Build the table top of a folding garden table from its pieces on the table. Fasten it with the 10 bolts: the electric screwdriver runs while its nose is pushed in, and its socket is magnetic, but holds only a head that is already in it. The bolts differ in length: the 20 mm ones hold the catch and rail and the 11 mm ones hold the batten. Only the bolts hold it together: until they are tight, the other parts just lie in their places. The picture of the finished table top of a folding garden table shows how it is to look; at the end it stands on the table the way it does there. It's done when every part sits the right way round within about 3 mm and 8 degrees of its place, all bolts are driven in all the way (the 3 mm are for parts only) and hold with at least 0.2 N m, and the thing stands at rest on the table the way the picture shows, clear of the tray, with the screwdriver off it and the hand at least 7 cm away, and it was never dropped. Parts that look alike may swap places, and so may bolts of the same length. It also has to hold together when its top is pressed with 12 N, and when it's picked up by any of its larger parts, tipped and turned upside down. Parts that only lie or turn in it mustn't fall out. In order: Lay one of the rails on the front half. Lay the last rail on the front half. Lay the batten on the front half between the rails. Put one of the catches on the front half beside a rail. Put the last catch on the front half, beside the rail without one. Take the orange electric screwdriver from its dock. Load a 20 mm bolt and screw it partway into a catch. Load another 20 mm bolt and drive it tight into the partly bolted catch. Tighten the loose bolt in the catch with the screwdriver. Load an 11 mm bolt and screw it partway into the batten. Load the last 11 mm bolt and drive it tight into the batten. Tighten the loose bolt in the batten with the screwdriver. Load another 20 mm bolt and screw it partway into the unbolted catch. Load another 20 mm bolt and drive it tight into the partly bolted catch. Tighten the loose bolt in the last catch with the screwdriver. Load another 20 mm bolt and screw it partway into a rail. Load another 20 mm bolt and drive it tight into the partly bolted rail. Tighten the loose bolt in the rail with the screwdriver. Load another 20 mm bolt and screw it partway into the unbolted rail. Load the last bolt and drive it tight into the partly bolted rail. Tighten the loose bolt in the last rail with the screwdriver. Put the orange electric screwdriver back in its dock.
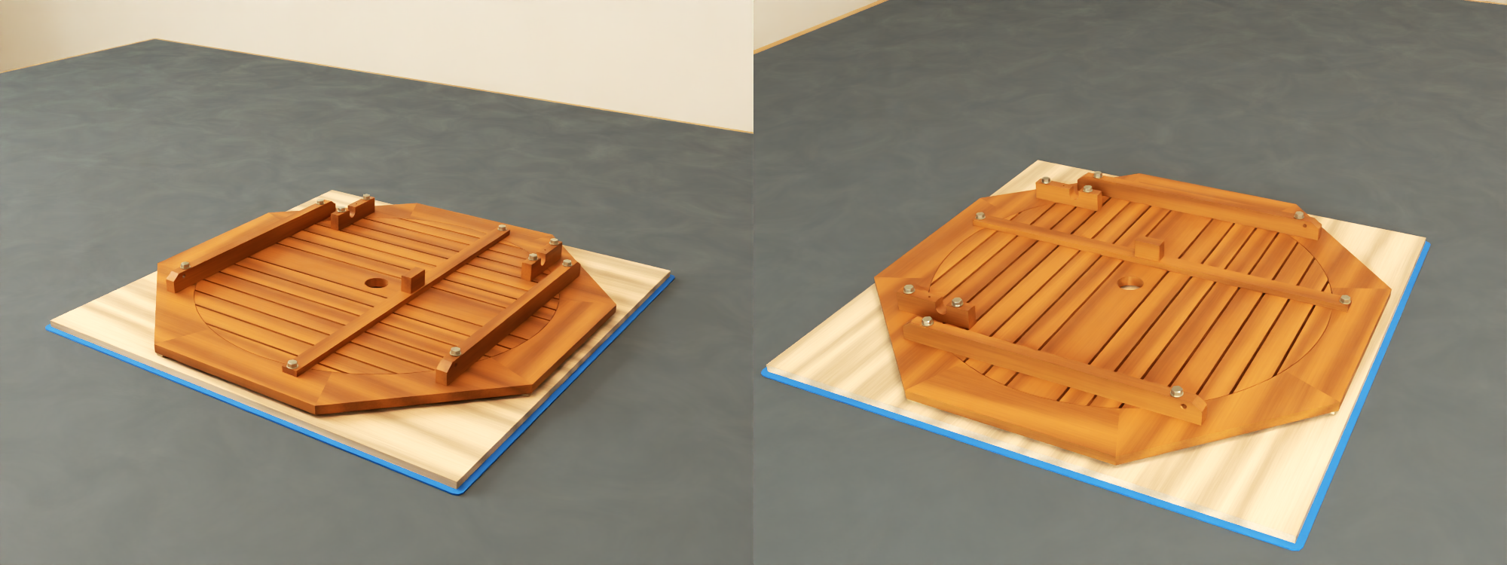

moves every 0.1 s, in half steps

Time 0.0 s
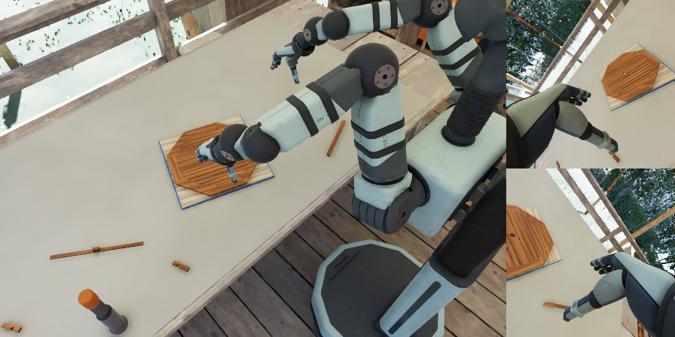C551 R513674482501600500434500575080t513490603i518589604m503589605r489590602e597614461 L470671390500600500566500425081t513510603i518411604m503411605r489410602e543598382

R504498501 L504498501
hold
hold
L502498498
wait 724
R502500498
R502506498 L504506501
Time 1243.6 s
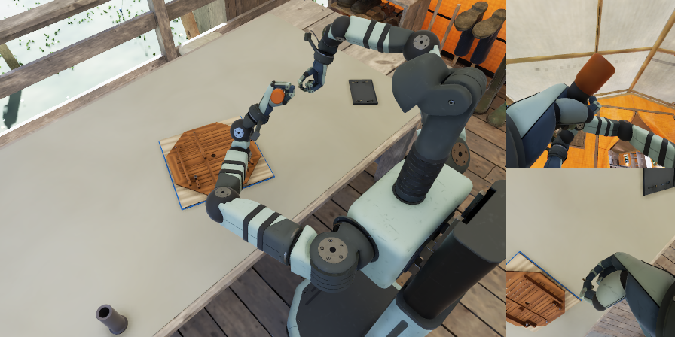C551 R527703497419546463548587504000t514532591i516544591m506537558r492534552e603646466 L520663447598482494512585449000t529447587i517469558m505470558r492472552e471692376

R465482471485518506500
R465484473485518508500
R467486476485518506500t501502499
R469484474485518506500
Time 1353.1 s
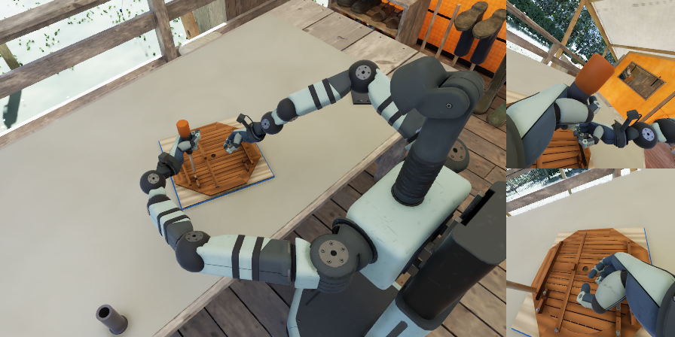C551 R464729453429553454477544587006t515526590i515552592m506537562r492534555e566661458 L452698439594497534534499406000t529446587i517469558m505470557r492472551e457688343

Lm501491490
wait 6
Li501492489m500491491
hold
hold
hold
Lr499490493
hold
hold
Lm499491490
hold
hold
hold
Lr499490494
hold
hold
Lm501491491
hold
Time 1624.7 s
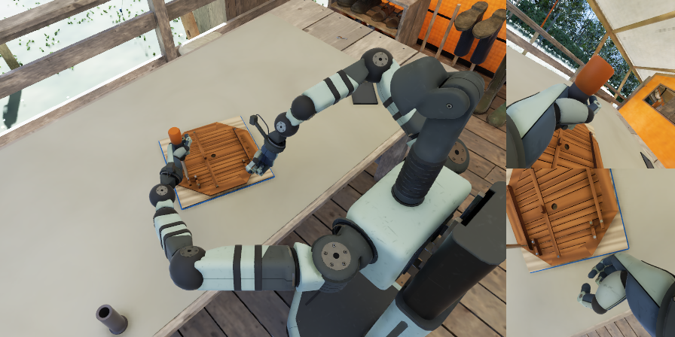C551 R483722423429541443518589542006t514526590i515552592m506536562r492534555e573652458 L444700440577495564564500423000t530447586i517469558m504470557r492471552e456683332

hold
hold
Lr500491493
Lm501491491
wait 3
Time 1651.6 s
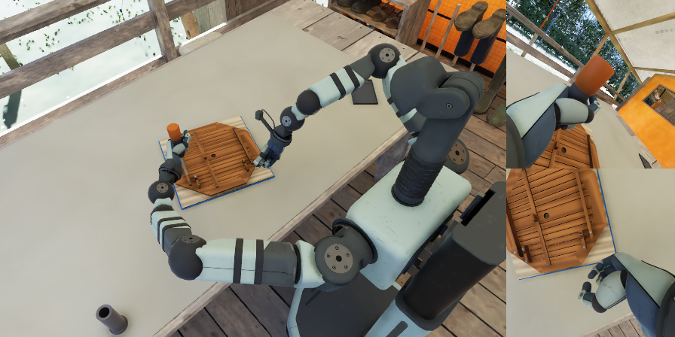C551 R489723430431546444519586547002t514529590i515550591m506536560r492534553e578650460 L444696440577495564564500423000t530447586i517469558m504470557r492472551e457677335

R562504566515492490500
R563504571517492490500
R565504571517492490500r500500499 Lm501490491
R565506571518492488500
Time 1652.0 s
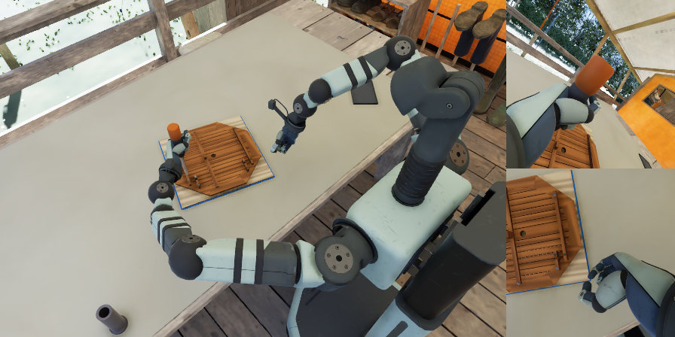C551 R504724447439559447523577560001t514529589i515550591m506536559r492534553e588646462 L444696440577495564564500423000t530447586i517469558m505470557r492472551e457677335

R567506573518492488500
R569506571517492490500i500499500
R569504571517492490500t500499501i500500501m500500502r500500503
R569504571518492488500e537498507
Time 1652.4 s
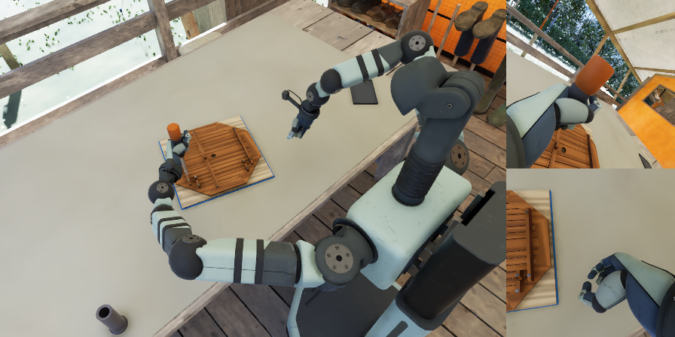C551 R519726463448570452524566571002t514529590i515550591m506536560r492534554e597644463 L444696440577495564564500423000t530447586i517469558m505470557r492472551e457677335

R565504571518492488500
R563506571517492490500m500500502
R563506571517492490500
R566506569518492488500
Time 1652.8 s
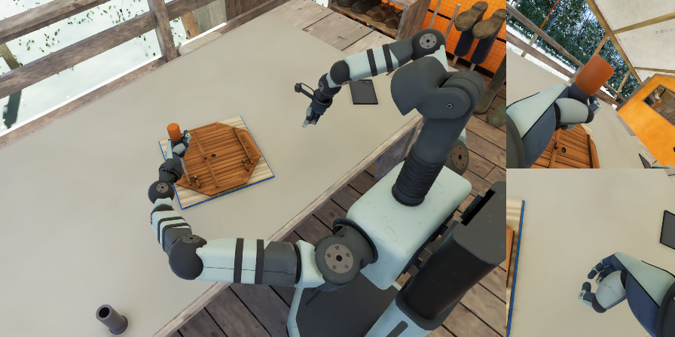C551 R533728478457580458525555580002t514529590i515551592m506536562r492534555e605643464 L444696440577495564564500423000t530447586i517469558m505470557r492472551e457677335

R566506569518492488500 Lm499490492
R567506571517492490500
R567506571517492490500
R567506571517492490500
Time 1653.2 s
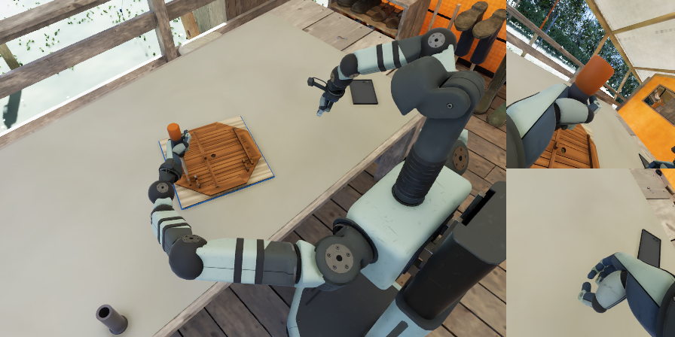C551 R545730492465587466524544587002t514529590i515551592m506536562r492534555e612643464 L444696440577495564564500423000t530447586i517469558m504470557r492471551e457677335

R566506569518492488500 Lm500491491
R564506569518492488500
R564506569517492490500
R566506569517492490500
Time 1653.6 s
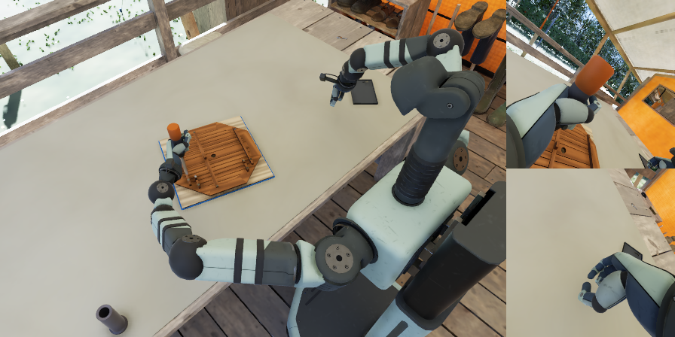C551 R561732510475594476520529593002t514529590i515551592m506536562r492534555e617644465 L444696440577495564564500423000t530447586i517469558m504470557r492472551e457677335

R568506569518492488500e521516509
R568506569518492488500 Lm501491491
R566508569517492490500
R566506567519492490500
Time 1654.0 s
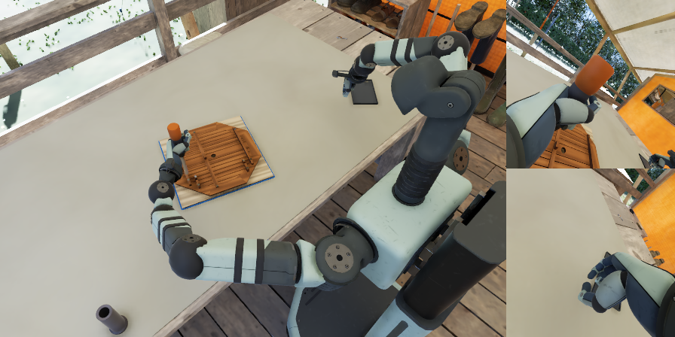C551 R576734526484598487516515597002t514529590i515551592m506536562r492534555e622647466 L444696440577495564564500423000t530447586i517469558m505470557r492472551e457677335

R568504565519492490500
R568504565517492490500
R566506565517492490500
R566508567518492488500
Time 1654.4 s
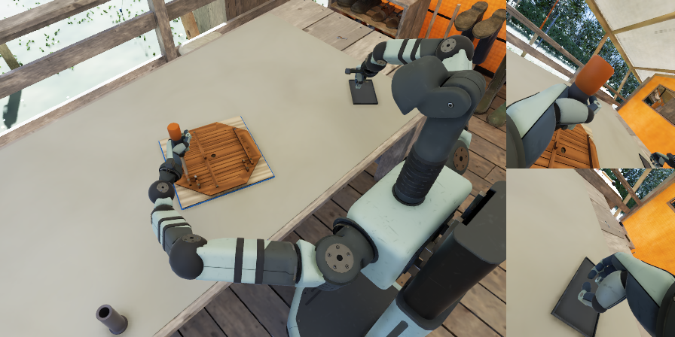C551 R590735541492600499511501599002t514529590i515551592m506536562r492534555e627651467 L444696440577495564564500423000t530447586i517469558m505470557r492472551e457677335

R568510569518492488500
R566510567517492490500
R559512560517494492500
R541522544513496494500 Lm500491491
